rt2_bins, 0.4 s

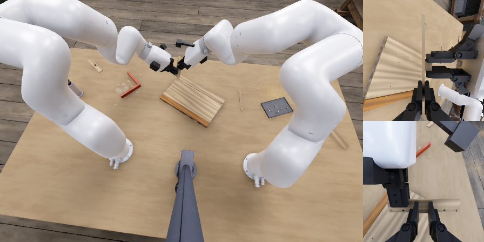R 501 74 158, 0 64 -76, 100 0 -1, 17. L 458 115 154, 0 -76 -65, 0 -65 76, 4. Camera -100 7 785, 41 5 -91, 12 -99 0

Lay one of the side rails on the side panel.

0 128 128 128 128 128 128 255 128 128 128 128 128 128 198
